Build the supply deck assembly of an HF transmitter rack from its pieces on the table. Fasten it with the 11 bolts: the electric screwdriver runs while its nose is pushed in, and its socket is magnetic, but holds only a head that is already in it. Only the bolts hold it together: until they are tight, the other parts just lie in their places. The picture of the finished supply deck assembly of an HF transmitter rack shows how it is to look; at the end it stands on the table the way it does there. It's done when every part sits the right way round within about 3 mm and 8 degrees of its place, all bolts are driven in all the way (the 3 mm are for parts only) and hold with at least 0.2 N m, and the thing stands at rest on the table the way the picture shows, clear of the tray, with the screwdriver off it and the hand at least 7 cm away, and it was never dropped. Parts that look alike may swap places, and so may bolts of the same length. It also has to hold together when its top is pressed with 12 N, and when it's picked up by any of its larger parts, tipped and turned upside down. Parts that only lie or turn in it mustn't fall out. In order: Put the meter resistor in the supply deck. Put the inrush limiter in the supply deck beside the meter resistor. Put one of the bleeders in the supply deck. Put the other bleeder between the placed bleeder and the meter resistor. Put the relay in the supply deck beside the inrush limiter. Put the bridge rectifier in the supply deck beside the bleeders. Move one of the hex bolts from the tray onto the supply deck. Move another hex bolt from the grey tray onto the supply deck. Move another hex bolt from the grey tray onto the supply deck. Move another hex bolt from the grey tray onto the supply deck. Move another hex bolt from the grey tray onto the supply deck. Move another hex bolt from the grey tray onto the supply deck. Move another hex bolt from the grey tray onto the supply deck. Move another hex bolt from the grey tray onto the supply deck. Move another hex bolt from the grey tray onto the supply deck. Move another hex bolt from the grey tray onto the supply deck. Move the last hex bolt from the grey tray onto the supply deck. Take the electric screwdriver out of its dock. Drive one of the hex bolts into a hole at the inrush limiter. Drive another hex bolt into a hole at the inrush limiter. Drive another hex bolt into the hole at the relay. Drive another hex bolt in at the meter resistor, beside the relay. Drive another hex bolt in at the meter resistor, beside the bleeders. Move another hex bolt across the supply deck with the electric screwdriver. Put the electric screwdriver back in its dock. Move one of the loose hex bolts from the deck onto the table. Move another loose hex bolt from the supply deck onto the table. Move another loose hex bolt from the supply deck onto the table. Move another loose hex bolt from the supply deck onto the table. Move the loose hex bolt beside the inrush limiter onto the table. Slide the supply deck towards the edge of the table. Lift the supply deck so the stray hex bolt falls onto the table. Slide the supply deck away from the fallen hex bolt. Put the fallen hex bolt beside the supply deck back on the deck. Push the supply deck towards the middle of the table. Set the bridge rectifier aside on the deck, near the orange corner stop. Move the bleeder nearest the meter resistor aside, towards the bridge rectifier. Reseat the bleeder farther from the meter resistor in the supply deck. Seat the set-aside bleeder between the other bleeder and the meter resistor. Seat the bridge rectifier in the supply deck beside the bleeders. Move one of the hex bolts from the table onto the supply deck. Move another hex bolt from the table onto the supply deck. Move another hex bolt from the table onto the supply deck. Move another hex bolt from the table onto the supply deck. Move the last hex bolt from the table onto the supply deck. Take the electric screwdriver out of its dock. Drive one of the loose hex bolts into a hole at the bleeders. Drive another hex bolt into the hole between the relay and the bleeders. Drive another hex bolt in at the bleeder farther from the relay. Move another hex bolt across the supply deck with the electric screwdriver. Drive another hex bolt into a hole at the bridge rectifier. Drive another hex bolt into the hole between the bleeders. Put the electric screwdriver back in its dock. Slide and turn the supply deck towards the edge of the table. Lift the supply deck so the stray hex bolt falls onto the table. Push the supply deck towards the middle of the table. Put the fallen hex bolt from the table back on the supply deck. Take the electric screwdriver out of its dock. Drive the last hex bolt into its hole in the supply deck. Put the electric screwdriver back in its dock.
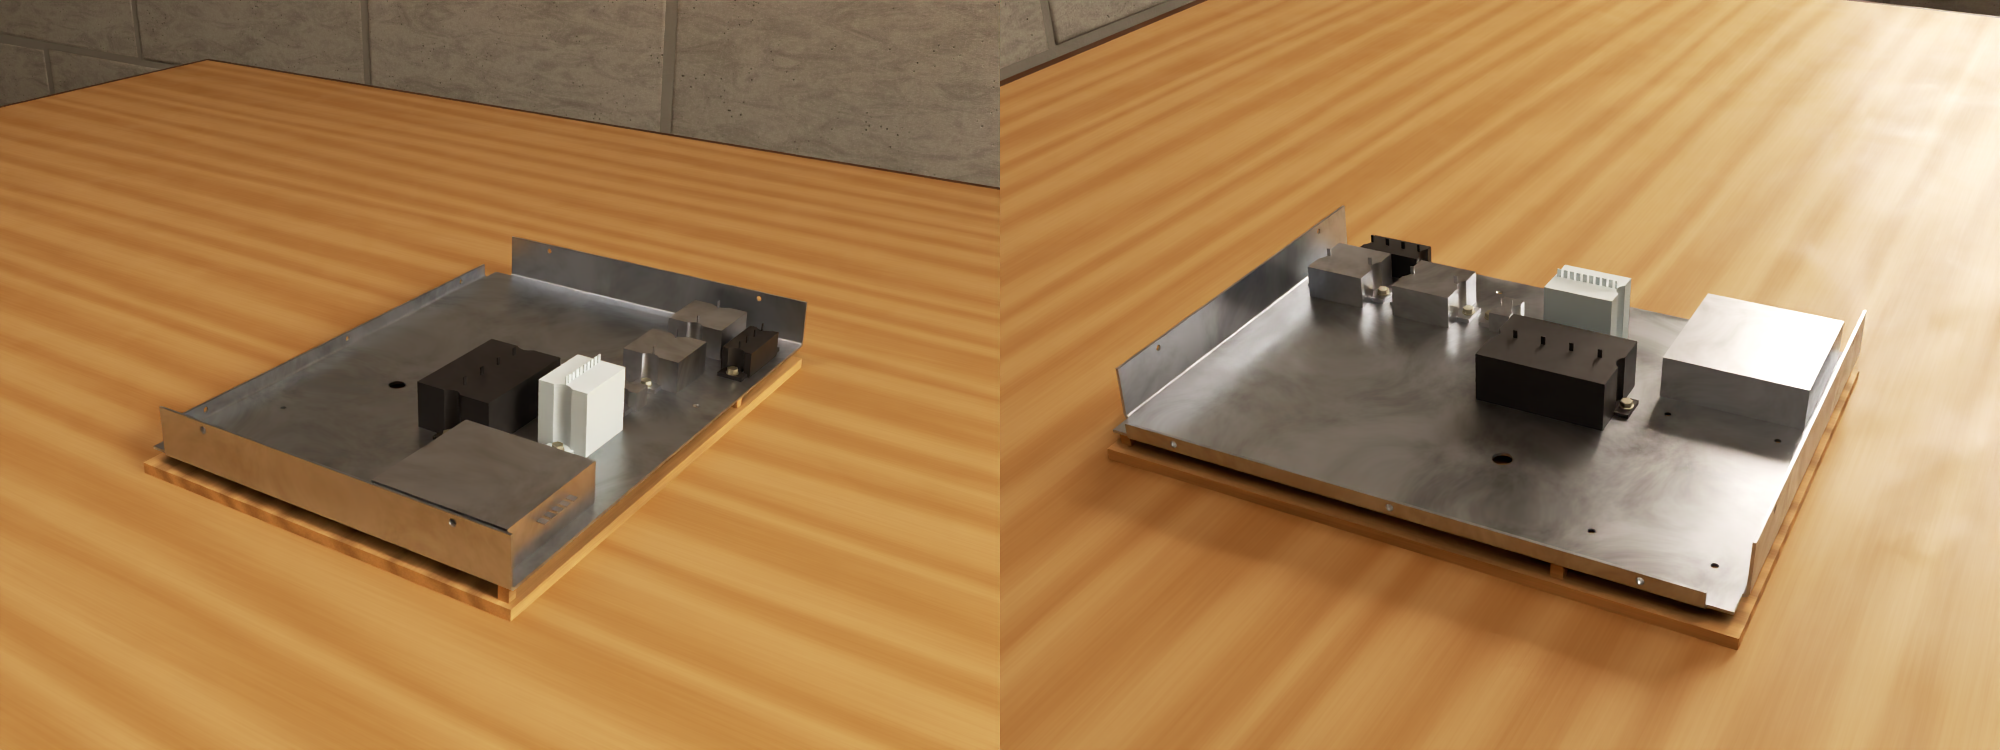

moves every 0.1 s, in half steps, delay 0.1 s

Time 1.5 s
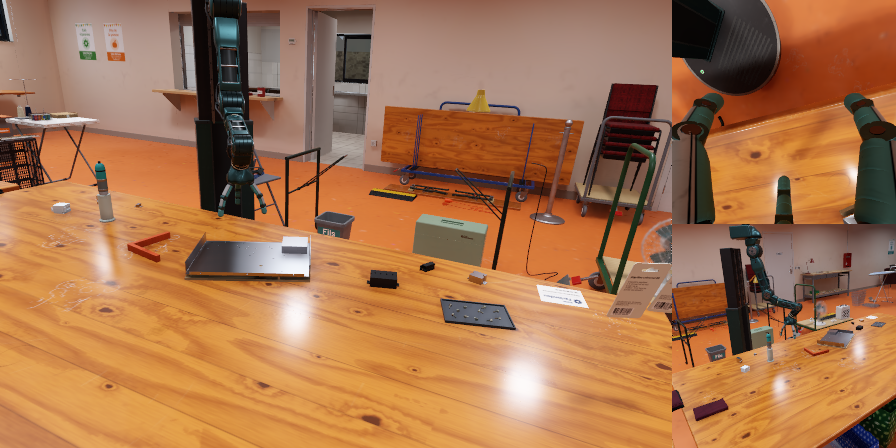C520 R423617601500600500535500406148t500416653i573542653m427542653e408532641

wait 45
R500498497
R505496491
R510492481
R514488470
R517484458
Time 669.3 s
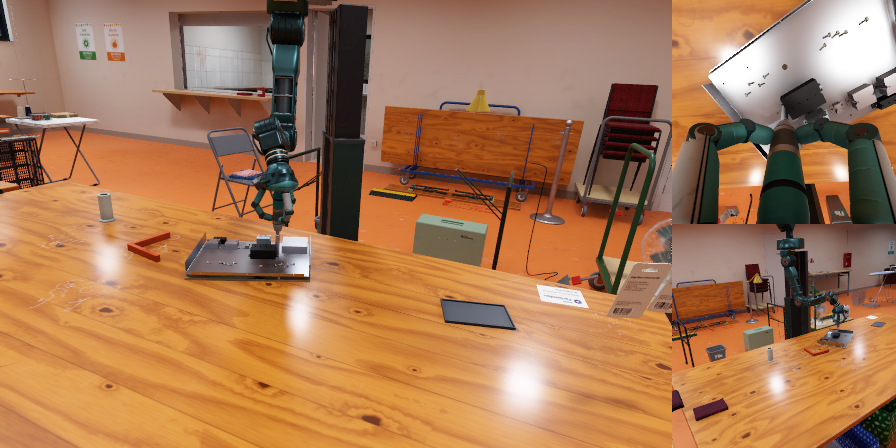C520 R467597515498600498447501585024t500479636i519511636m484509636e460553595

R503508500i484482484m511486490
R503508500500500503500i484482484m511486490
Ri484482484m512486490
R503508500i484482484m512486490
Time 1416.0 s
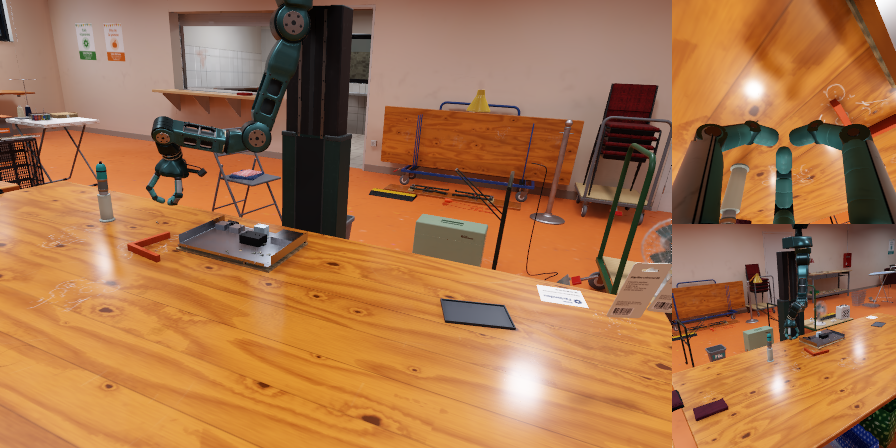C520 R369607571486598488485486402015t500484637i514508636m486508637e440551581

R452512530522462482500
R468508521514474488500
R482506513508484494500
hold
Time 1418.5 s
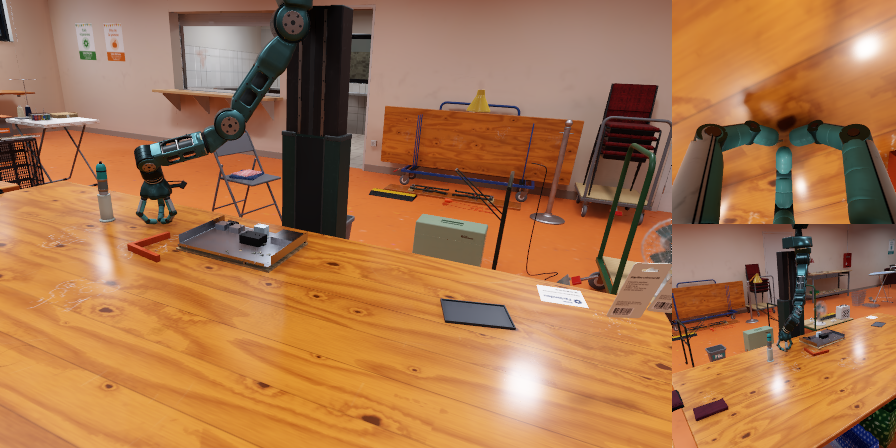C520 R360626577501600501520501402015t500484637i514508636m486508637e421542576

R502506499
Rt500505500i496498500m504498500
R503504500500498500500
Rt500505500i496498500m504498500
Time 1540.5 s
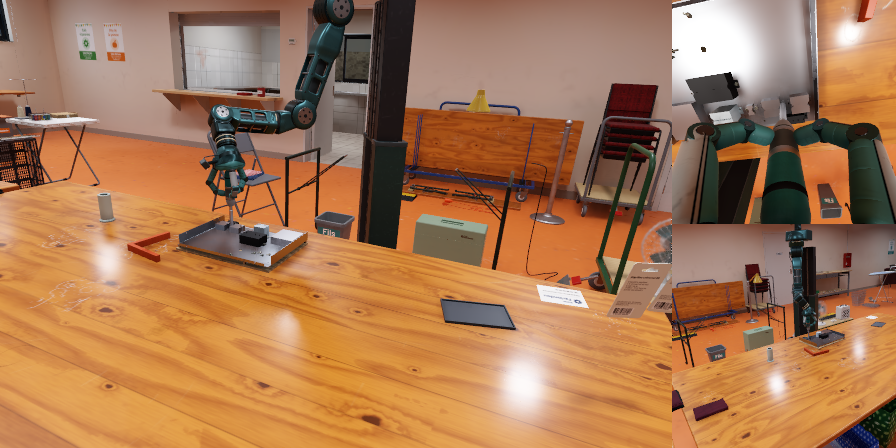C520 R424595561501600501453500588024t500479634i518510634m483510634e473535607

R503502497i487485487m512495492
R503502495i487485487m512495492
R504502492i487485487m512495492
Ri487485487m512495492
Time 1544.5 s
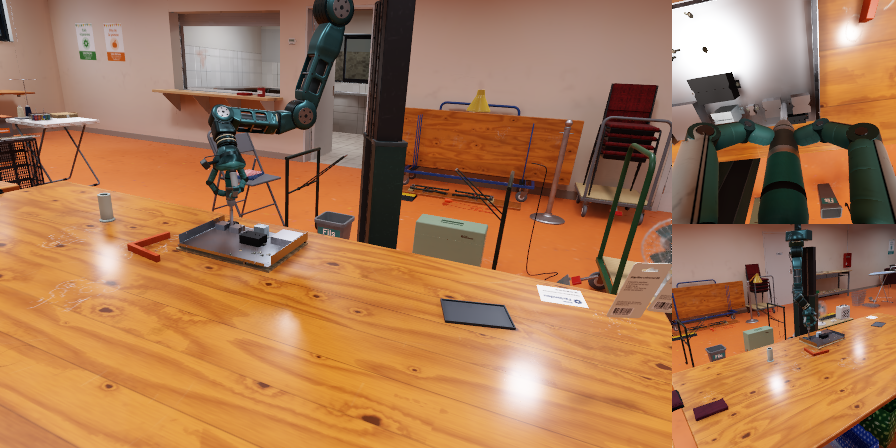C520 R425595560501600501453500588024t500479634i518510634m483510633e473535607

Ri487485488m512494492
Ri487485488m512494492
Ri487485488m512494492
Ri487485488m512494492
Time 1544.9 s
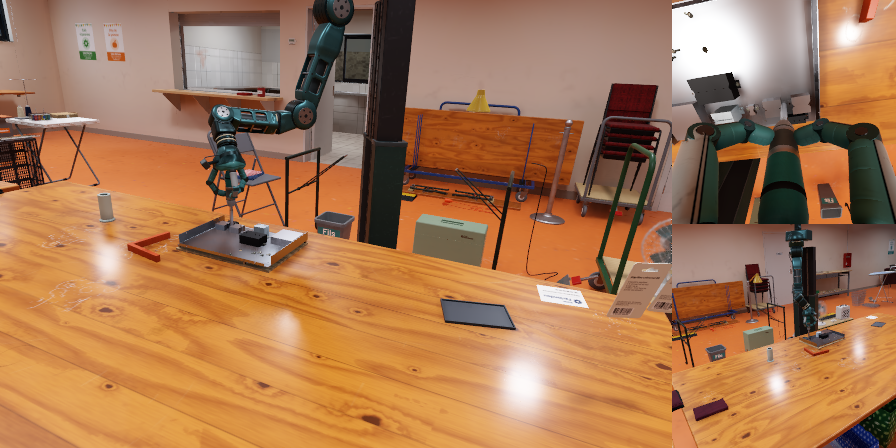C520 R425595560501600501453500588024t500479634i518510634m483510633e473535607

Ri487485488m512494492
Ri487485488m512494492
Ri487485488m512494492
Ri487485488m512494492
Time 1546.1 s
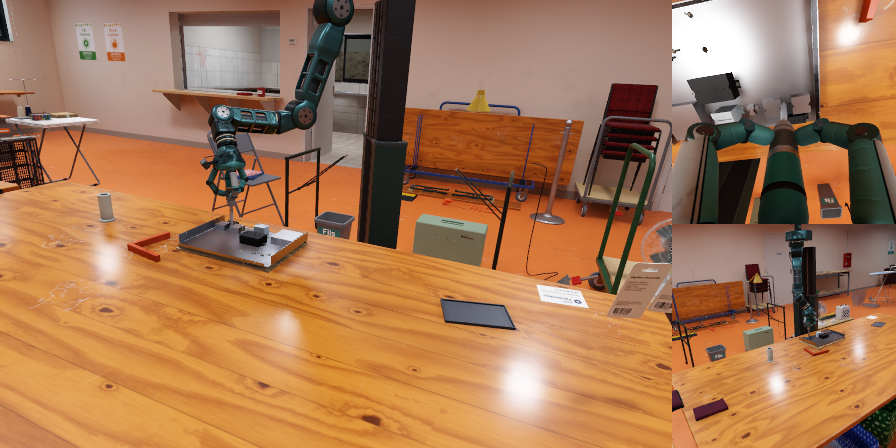C520 R425595560501600501453500588024t500479634i518510634m483510633e473535607

Ri487485488m512494492
Ri487485488m512494492
Ri487486488m512494492
Ri487486488m512494492
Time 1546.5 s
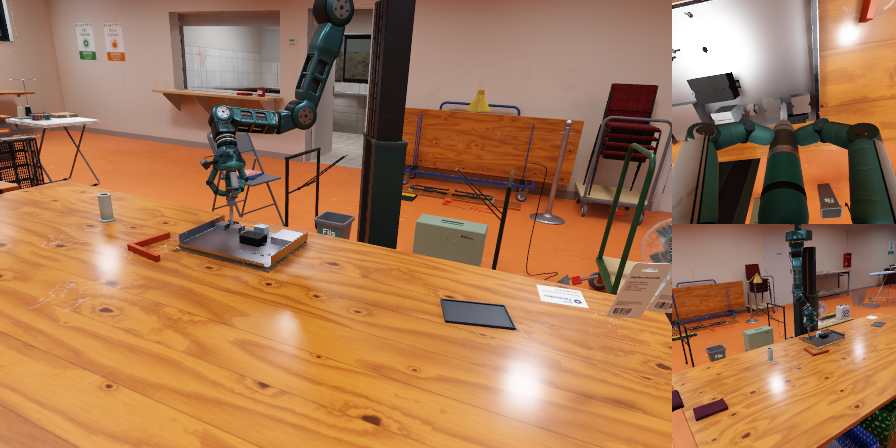C520 R425595560501600501453500588024t500479634i518510634m483510633e473535607

Ri487486488m512494492
Ri487486488m512494492
Ri487486488m512494492
Ri487486488m512494492
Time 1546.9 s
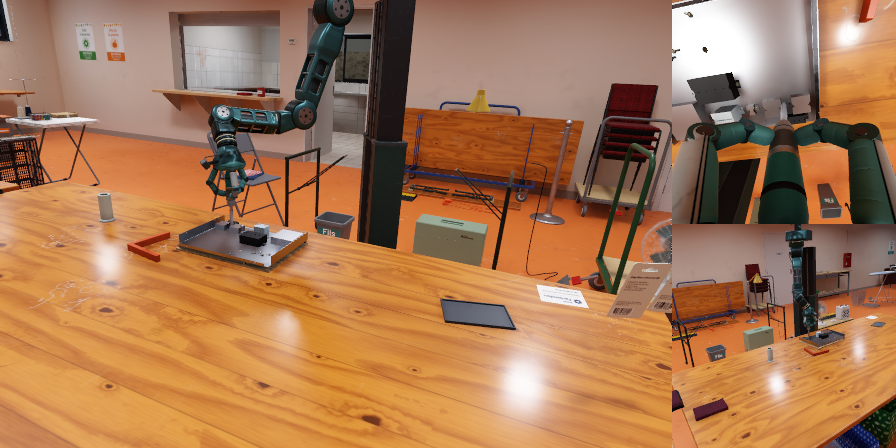C520 R425595560501600501453500588024t500479634i518510634m483510633e473535607

Ri487486488m512494492
R501502502i487486488m512494492
R503504500i487486488m512494492
Ri487486488m512494492
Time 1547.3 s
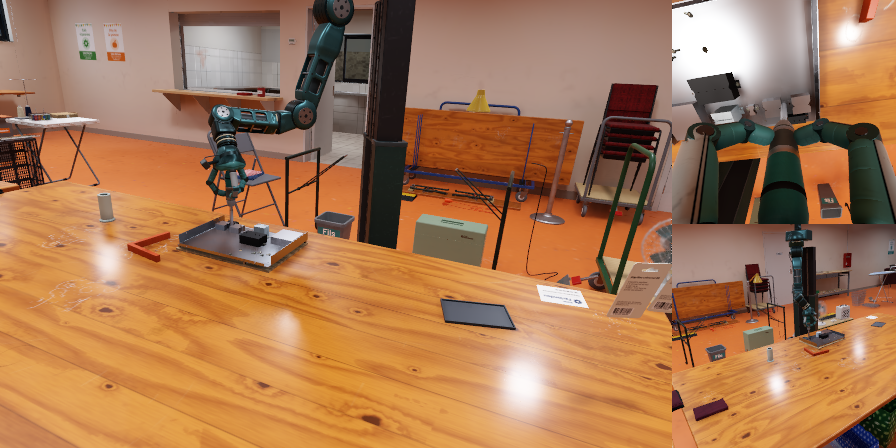C520 R425595560501600501453500588024t500479634i518510634m483510633e473535607

R501506502i487486488m512494492
R500508500i487486488m512494492
R500510500i487486488m512494492
Ri487486488m512494492
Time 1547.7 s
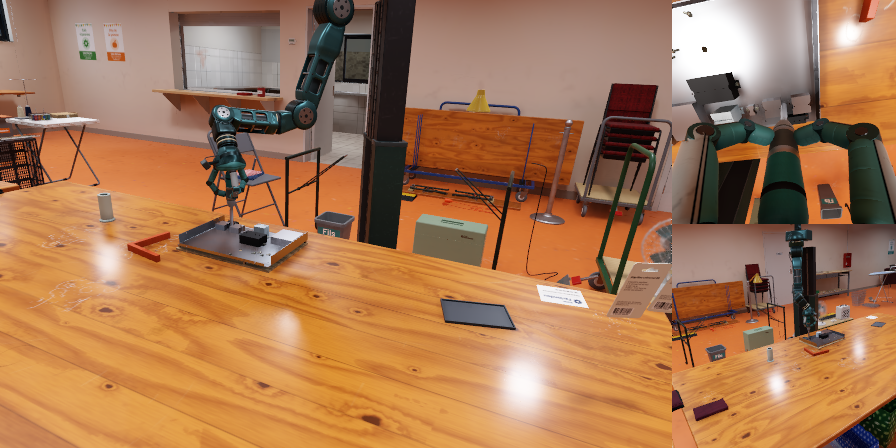C520 R425596560501600501453500588024t500479634i518510634m483510633e473535607

Ri487486488m512494492
Ri487486488m512494492
R501508502i487486488m512494492
R500508503i487486488m512494492
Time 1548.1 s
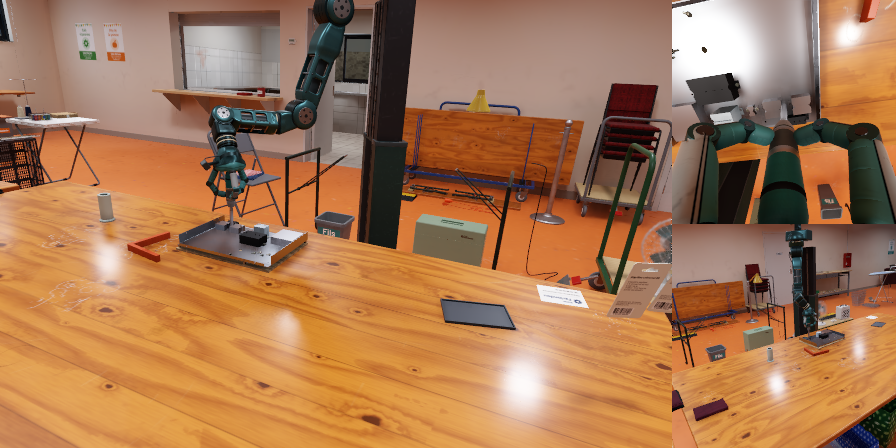C520 R425596560501600501453500588024t500479634i518510634m483510633e473535607

R498508501i487486488m512494492
Ri487486488m512494492
Ri487486488m512494492
R500508500i487486488m512494492
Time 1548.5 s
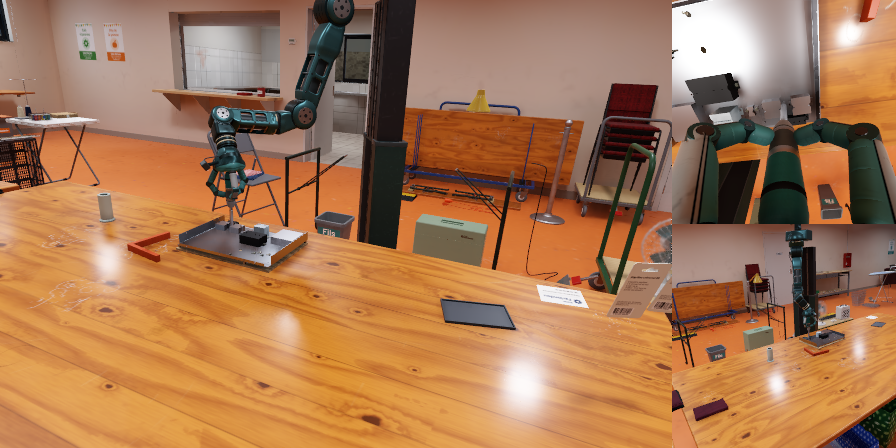C520 R424596560501600501453500588024t500479634i518510634m483510633e473535607

Ri487486488m512494492
Ri487486488m512494492
Ri487486488m512494492
Ri487486488m512494492
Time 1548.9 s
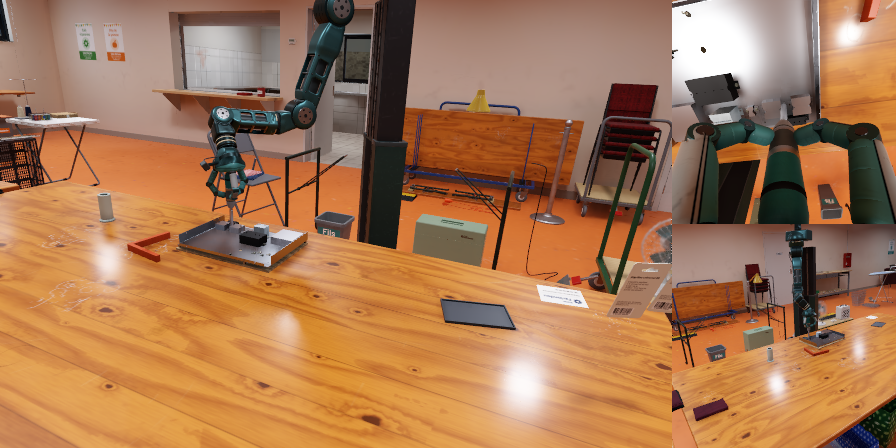C520 R424597560501600501453500588024t500479634i518510634m483510633e473535607

R501506502i487486488m512494492
Ri487486488m512494492
Ri487486488m512494492
Ri487486488m512494492
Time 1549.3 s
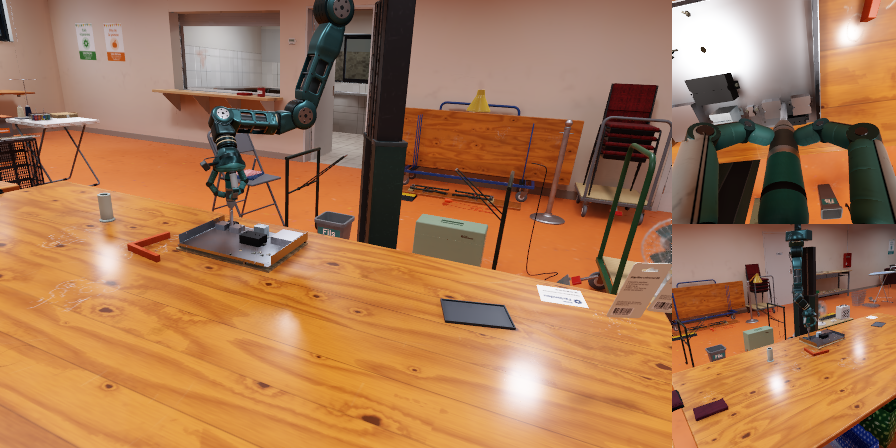C520 R424597560501600501453500588024t500479634i518510634m483510633e473535607

Ri487486488m512494492
R500502500i487486488m512494492
R502500499i487486488m512494492
R502498499i487486488m512494492
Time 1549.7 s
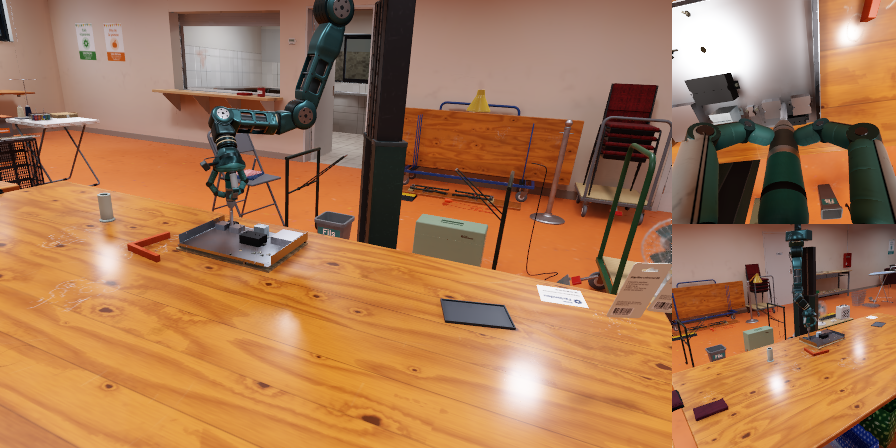C520 R424596560501600501453500588024t500479634i518510634m483510633e473535607

Ri487486488m512494492
Ri487486488m513494492
Ri487486488m513494492
Ri487486488m513494492
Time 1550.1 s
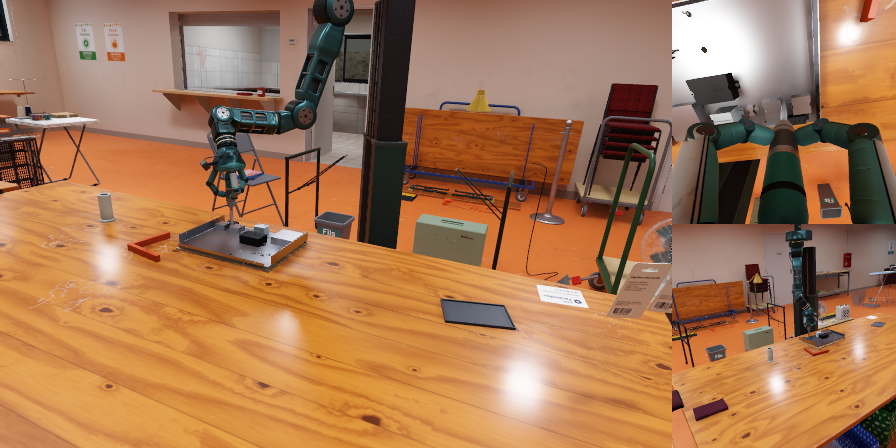C520 R425596560501600501453499588024t500479634i518510634m483510633e473535607

R500500500i487486488m513494492
Ri487486488m513494492
Ri487486488m513494492
Ri487486488m513494492
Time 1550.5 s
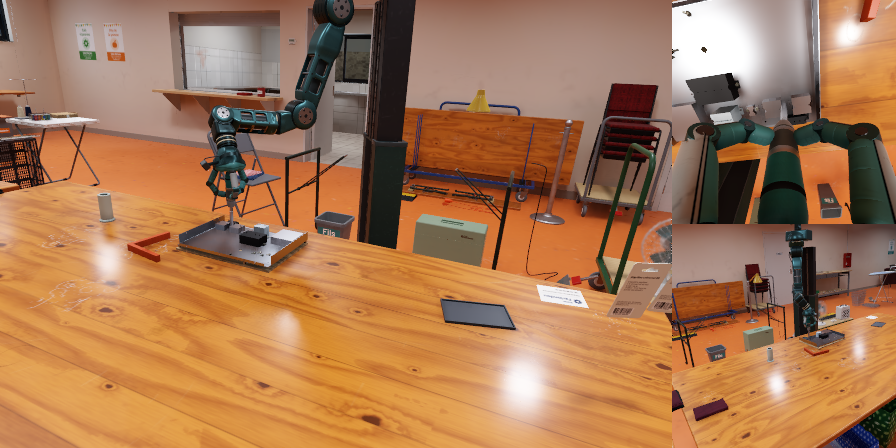C520 R425596560501600501453499588024t500479634i518510634m483510634e473535607

Ri487486488m513494491
Ri487486488m513494491
Ri487486488m513494491
Ri487486488m513494491
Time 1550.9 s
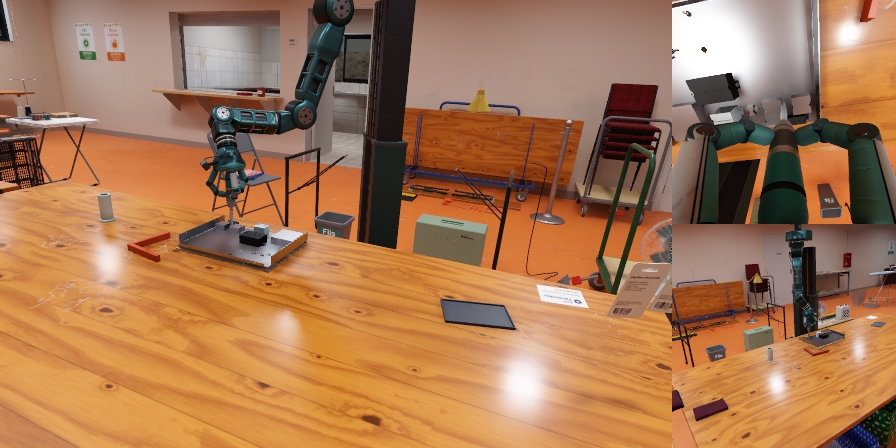C520 R425596560501600501453499588024t500479634i518510634m483510633e473535607

Ri487486488m513494491
Ri487486488m513494491
Rt500512492i487486488m513494491
Ri487486488m513494491
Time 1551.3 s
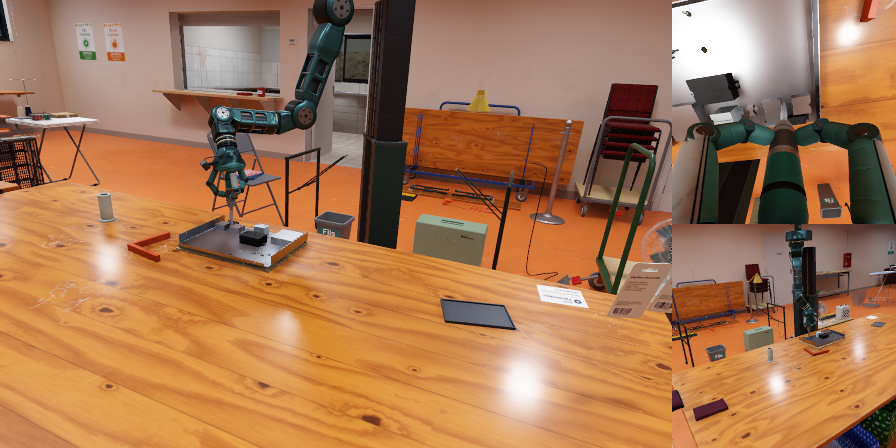C520 R425596560501600501453499588024t500479634i518510634m483510633e473535607

Ri487486488m513494491
Ri487486488m513494491
Ri487486488m513494491
Ri487486488m513494491
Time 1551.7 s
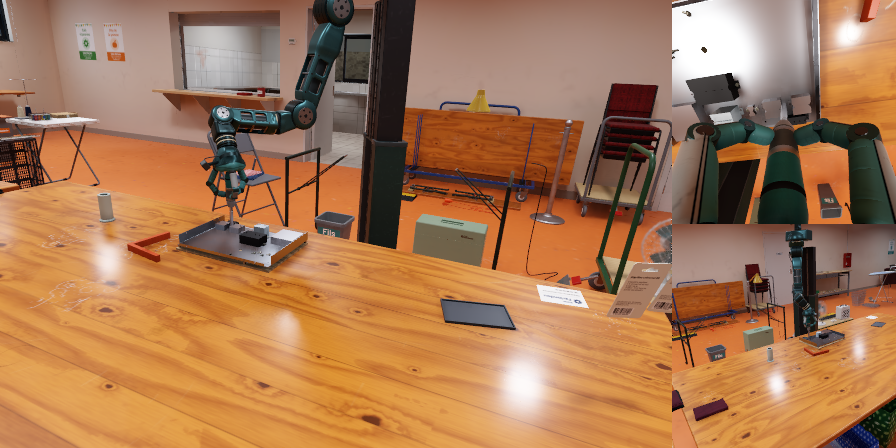C520 R425596560501600501453499588024t500479634i518510634m483510633e473535607

Ri487486488m513494491
Ri487486488m513494491
Ri487486488m513494491
Ri487486488m513494491
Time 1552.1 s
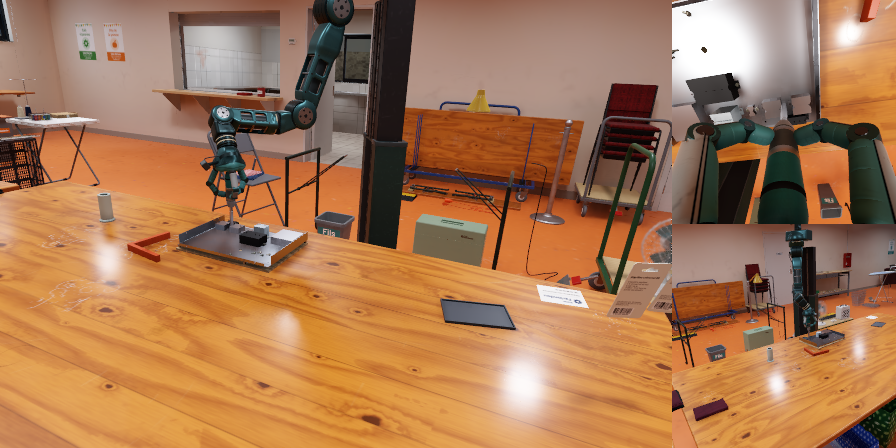C520 R425596560501600501453499588024t500479634i518510634m483510633e473535607

Ri487486488m513494491
Ri487486488m513494491
Ri487486488m513494491
Ri487486488m513494491
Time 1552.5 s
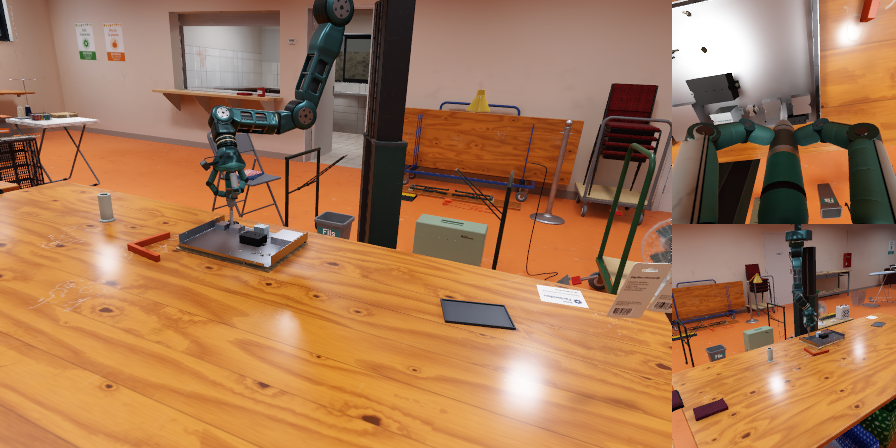C520 R425596560501600501453499588024t500479634i518510634m483510633e473535607

Ri487486488m513494491
Ri487486488m513494491
Ri487486488m513494491
Ri487486488m513494491
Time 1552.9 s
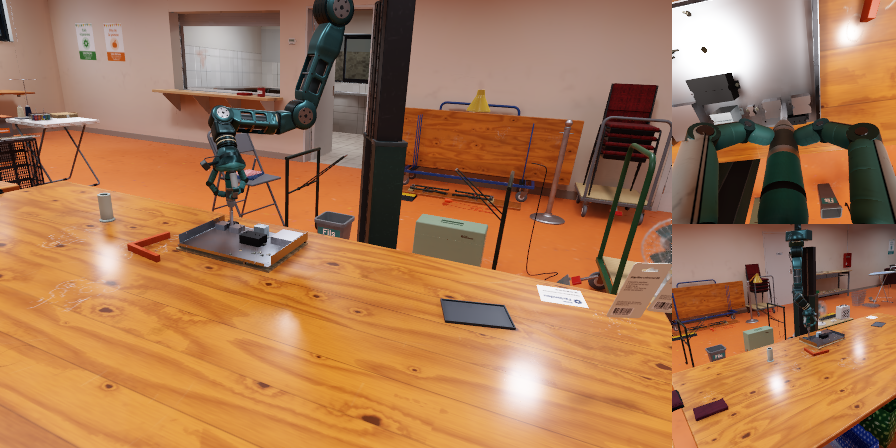C520 R425596560501600501453499588024t500479634i518510634m483510633e473535607

Ri487486488m513494491
Ri487486488m513494491
Ri487486488m513494491
Ri487486488m513494491
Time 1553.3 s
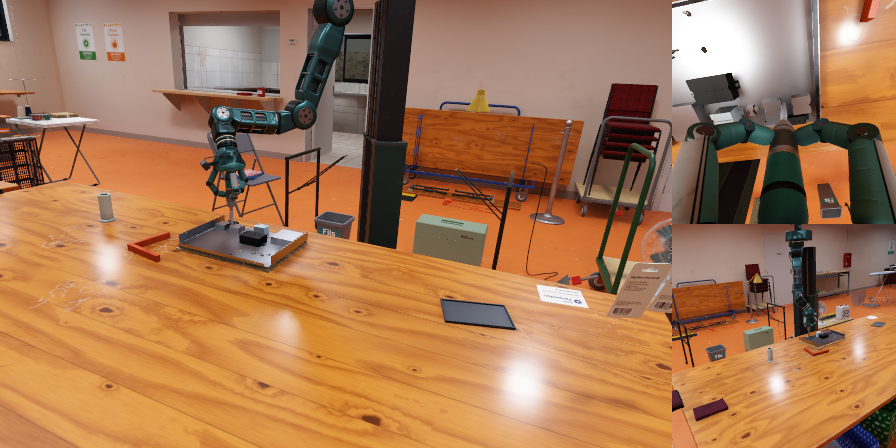C520 R425596560501600501453499588024t500479634i518510634m483510633e473535607

Ri487486488m513494491
Ri487486488m513494491
Ri487486488
Ri487486488
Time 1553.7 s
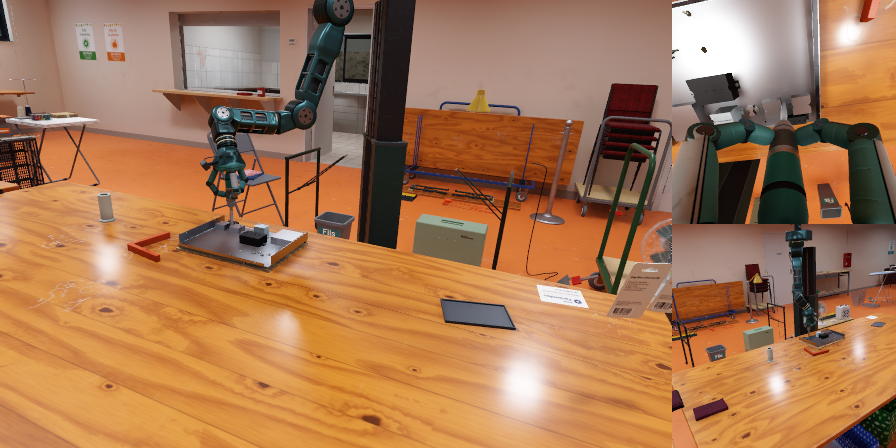C520 R425596560501600501453499588024t500479634i518510634m483510633e473535607

Ri487486488
Ri487486488
Ri487486488
Ri487486488
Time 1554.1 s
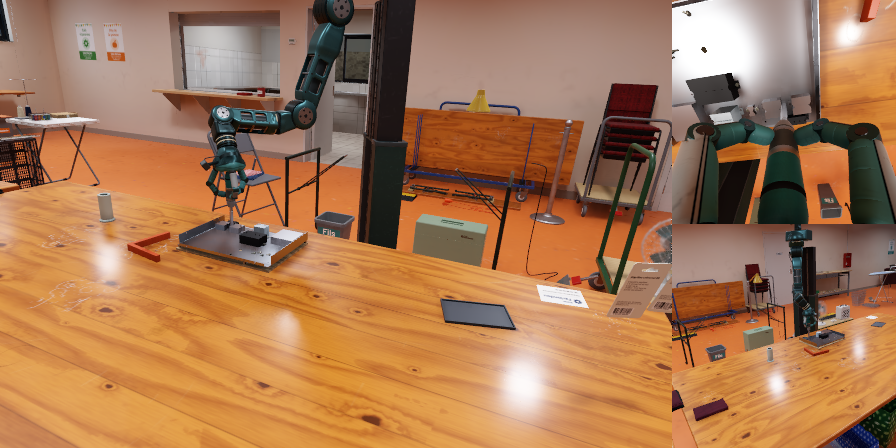C520 R425596560501600501453499588024t500479634i518510634m483510633e473535607

Ri487486488
Ri487486488
Ri487486488
R500504500i487486488
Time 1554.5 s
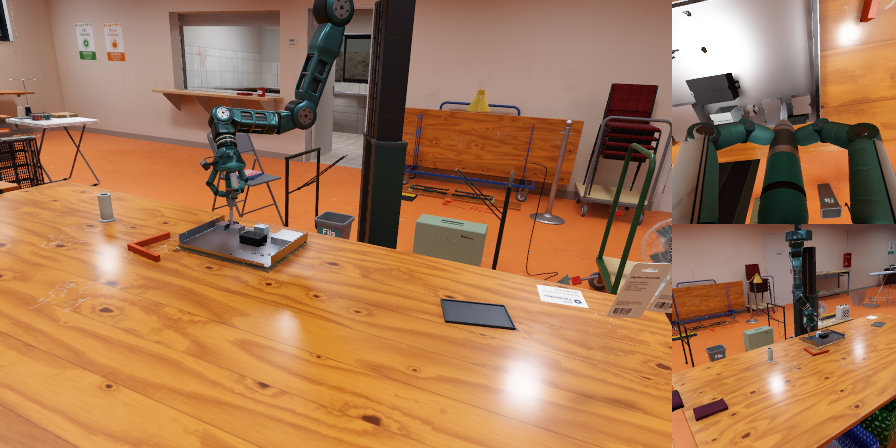C520 R425596560501600501453499588024t500479634i518510634m483510633e473535607

R500506500i487486488m513493491
R501508502i487486488m513493491
R501510502i487486488m513493491
R501510502i487486488m513493491
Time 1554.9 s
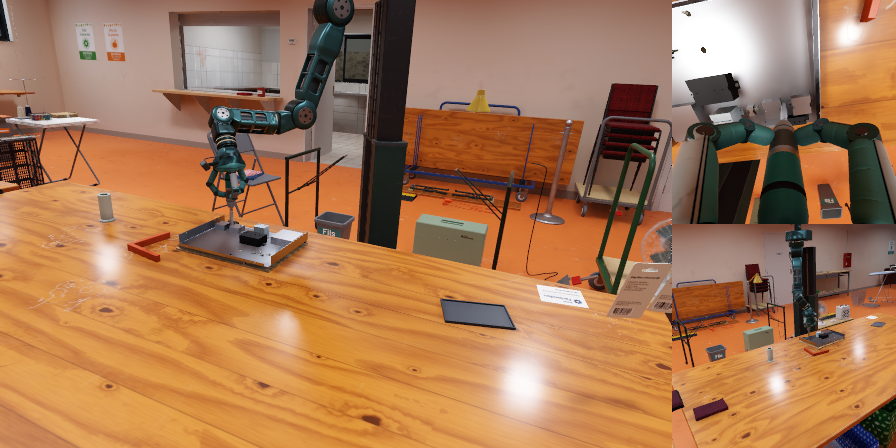C520 R425596560501600501453500588024t500479634i518510634m483510633e473535607

Ri487486488m513493491
R501510502i487486488m513493491
Ri487486488m513493491
R500510500i487486488m513493491
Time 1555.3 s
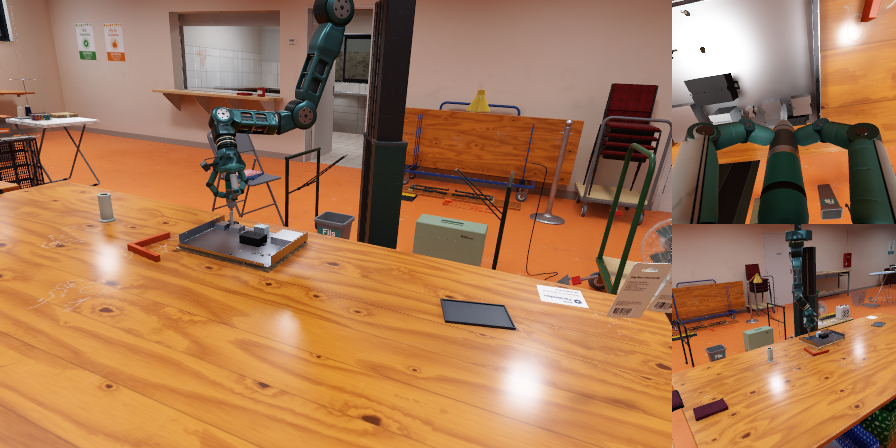C520 R425597560501600501453500588024t500479634i518510634m483510633e473535607

Ri487486488m513493491
Ri487486488m513493491
R501510502i487486488m513493491
Ri487486488m513493491
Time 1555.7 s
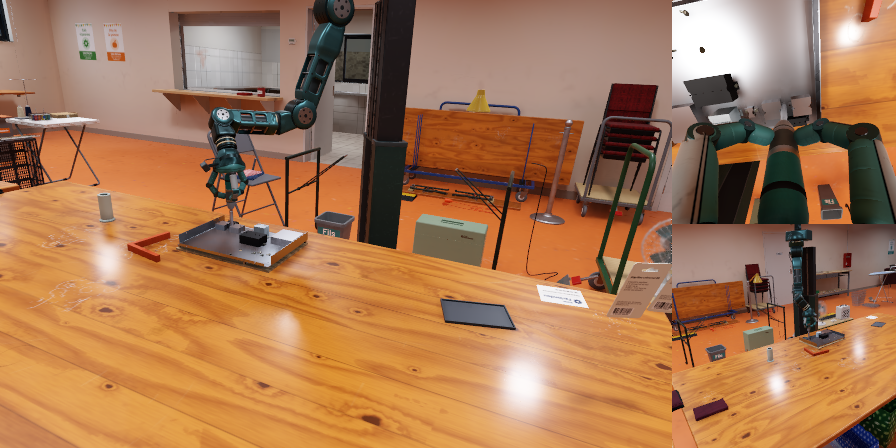C520 R424597560501600501453500588024t500479634i518510634m483510633e473535607

Ri487486488m513493491
Ri487487489m514493491
Ri487487488m514493490
Ri487487489m514493490
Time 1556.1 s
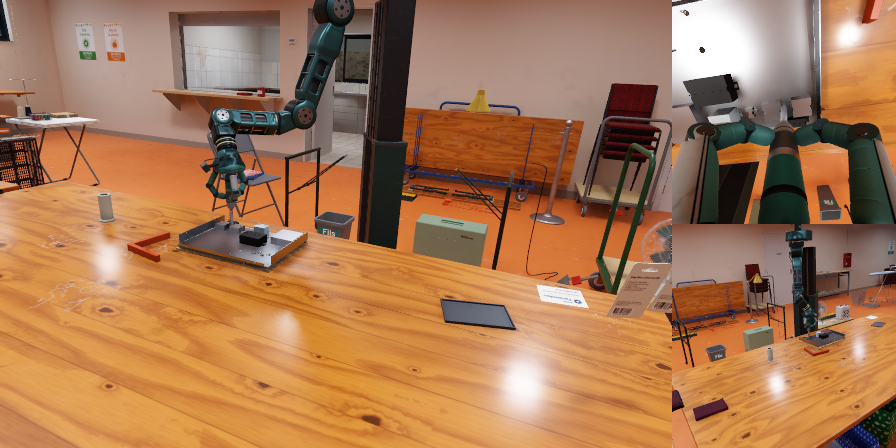C520 R424598560501600501453500588025t500480634i518510634m482511634e473535607

Ri487487488m515492489
Ri487487488m515492489
Ri487487488m515492489
Rt500510493i487487488m515492489
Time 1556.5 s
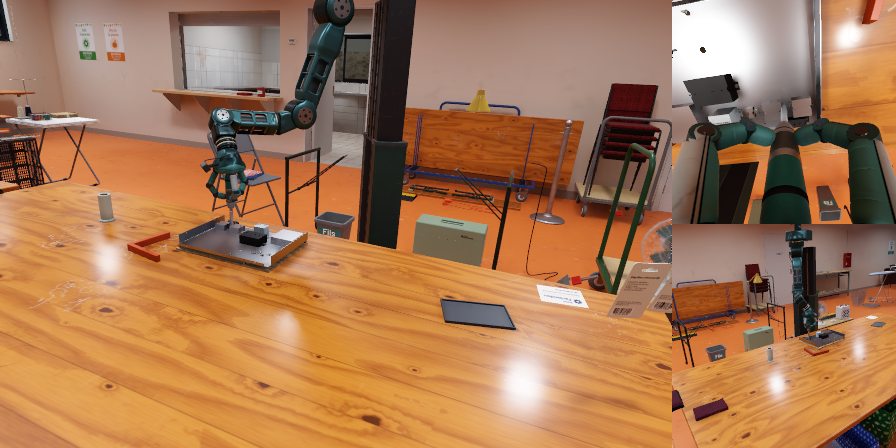C520 R424598560501600501452500588025t500480634i518510634m481511634e473535607

R503506503i486487488m515492489
R503502503i486487488m515493490
R503498503i487487488m515493489
R501496504i486487488m515493489
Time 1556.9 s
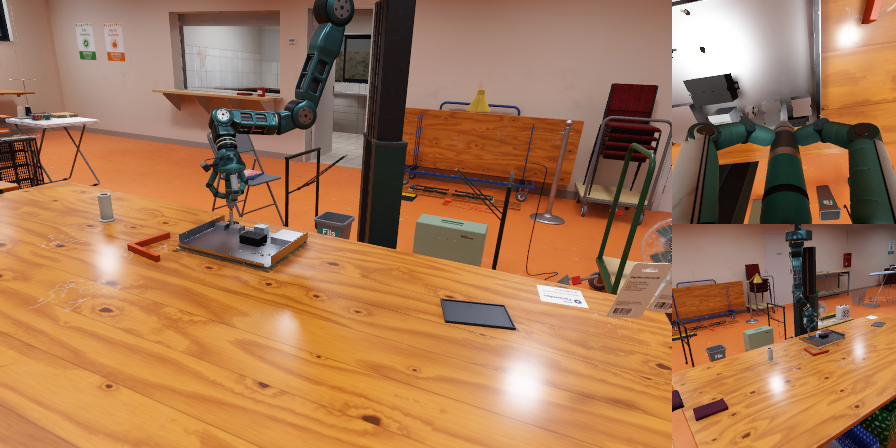C520 R424597560501600501452500588025t500480634i518510634m482510634e473535607

R503496503i487487488m515493489
Ri487487488m515493489
Rt500511493i487487488m515493489
Ri487487488m515493489
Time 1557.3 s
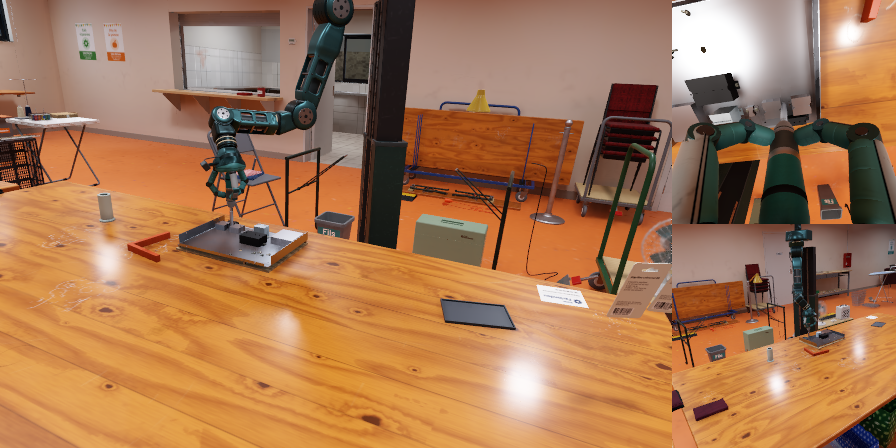C520 R425597560501600501453500588024t500480634i518510634m482510634e473535607

Ri487487488m515493489
Ri487487488m515493489
Ri487487488m515493489
Ri487487488m515493489
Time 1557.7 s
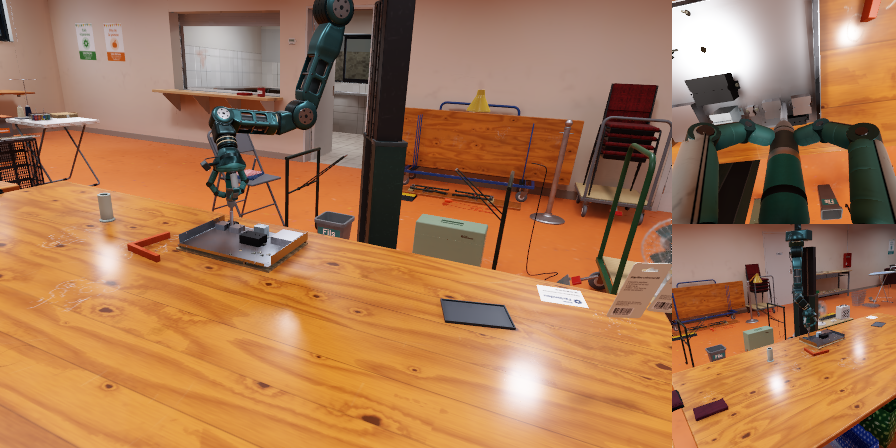C520 R425597560501600501453500588024t500480634i518510634m482510634e473535607

Ri487487488m515493489
Ri487487488
Ri487487488
Ri487487488m515493488
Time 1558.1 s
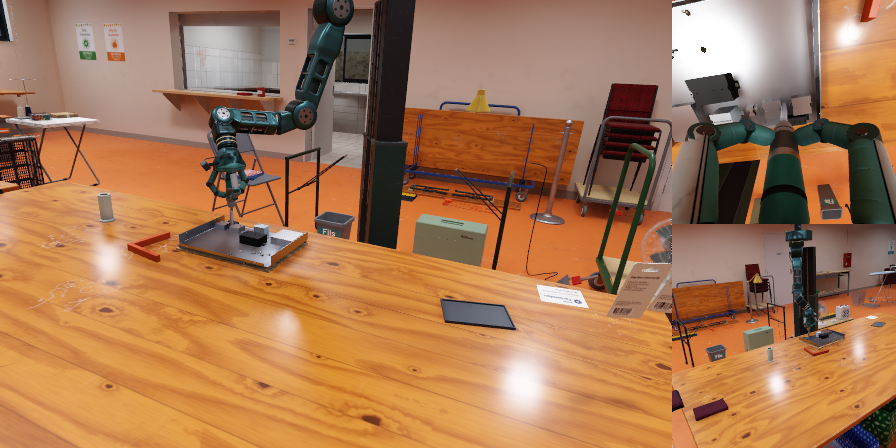C520 R425597560501600501453500588024t500480634i518510634m482510634e473535607

Ri487487488m515493488
Ri487487488m515493488
Ri487487488m515493488
Ri487487488m515492488
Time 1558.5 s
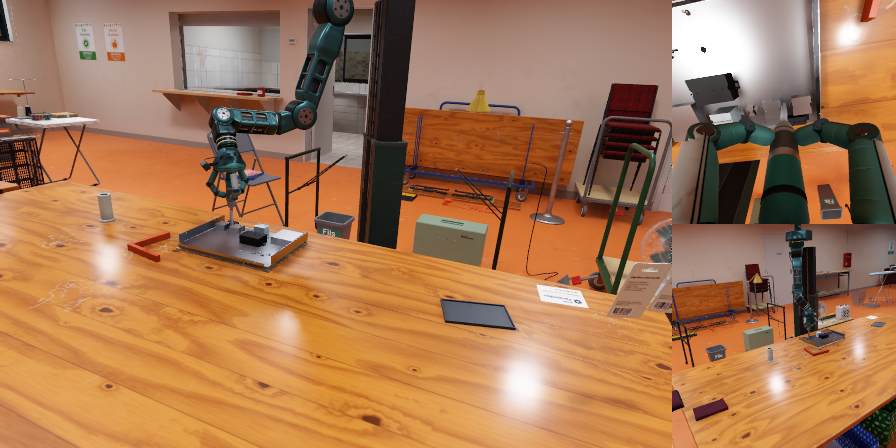C520 R425597560501600501453500588024t500480634i518510634m482510634e473535607

Ri487487488m515492488
Rt500511494i487487488m515492488
Ri487487488m515492488
Ri487487488m515492488
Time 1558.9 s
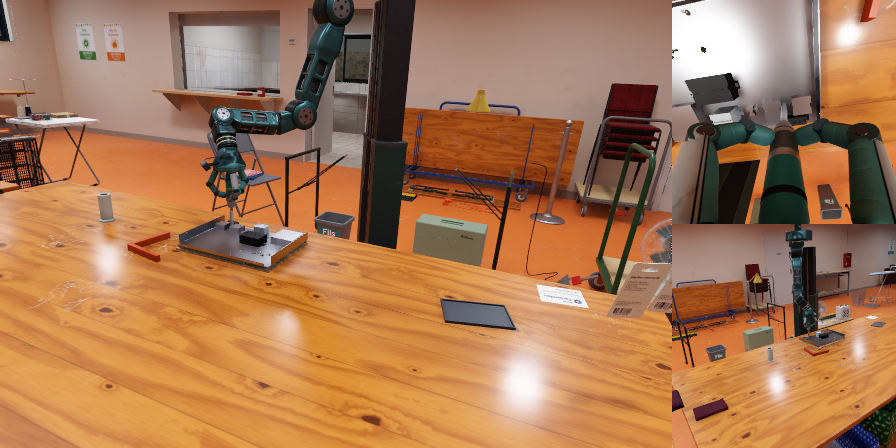C520 R425597560501600501453500588024t500480634i518510634m482510634e473535607

Ri487488488m515492488
Ri487488488m516492488
Ri487488488m516492488
Ri487488488m516492488
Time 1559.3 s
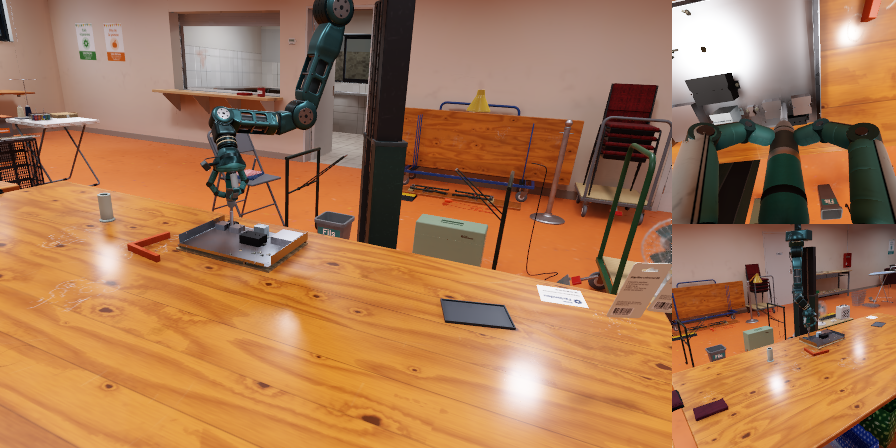C520 R425597560501600501453500588024t500480634i518510634m482510634e473535607

Ri487488488m516492488
Ri487488489m516492488
Ri487488489m516492488
Ri487488489m516492488
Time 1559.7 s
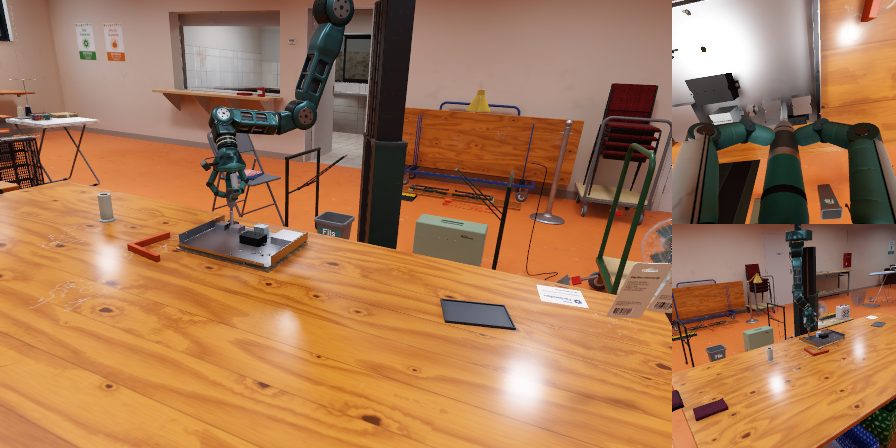C520 R425597560501600501453500588024t500480634i518510634m482510634e473535607

Ri487488488m516492487
Rt500510494i487488488m516492487
Ri487488488m516492487
Ri487488488m516492487
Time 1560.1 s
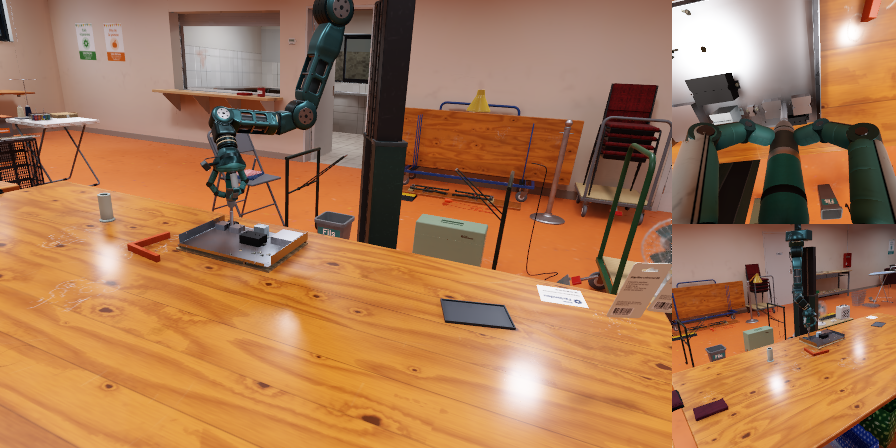C520 R425597560501600501453500588024t500480634i518510634m482510634e473535607

Ri487488488m516492487
Ri487488488m516492487
Ri487488488m516492487
Ri487488488m516492487
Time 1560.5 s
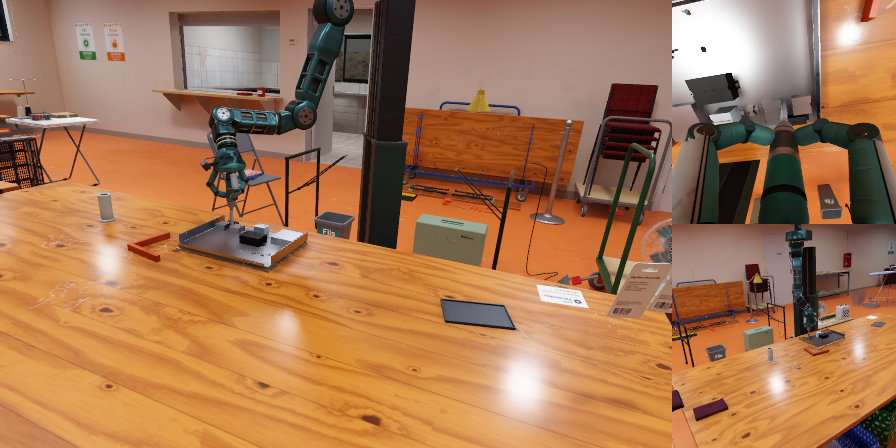C520 R425597560501600501453500588024t500480634i518510634m482510634e473535607

Ri487488488m516492487
Ri487488488m516492487
Ri487488488m516492487
Ri487488488m516492487
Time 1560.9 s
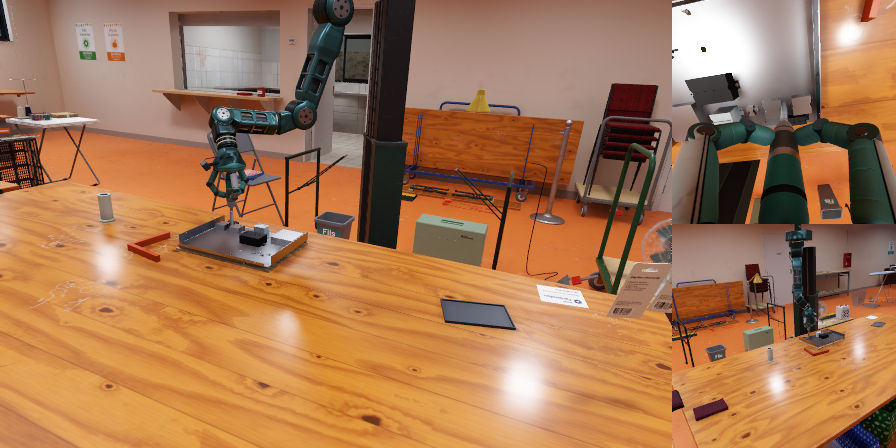C520 R425597560501600501453500588024t500480634i518510634m482510634e473535607

Ri487488488m516492487
Ri487488488m516492487
Ri487488488m516492486
Ri487488488m516492486
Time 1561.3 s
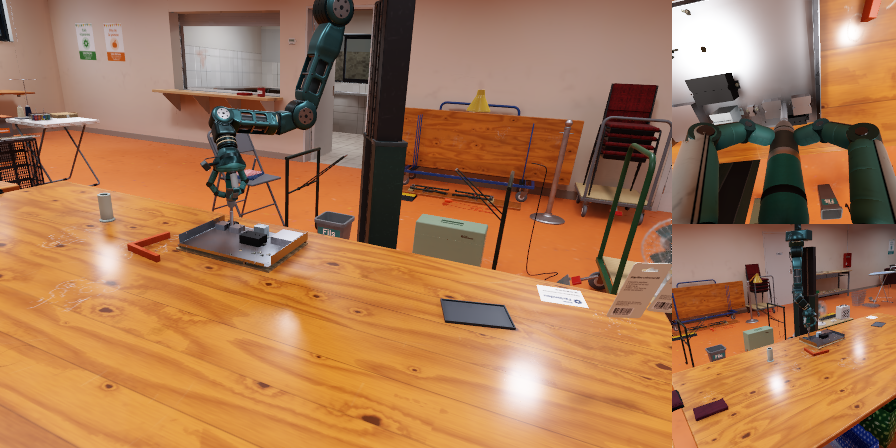C520 R425597560501600501453500588024t500480634i518510634m482510634e473535607

Ri487488488m516492486
Ri487488488m516492486
Ri487488488m516492486
Ri487488488m517492486
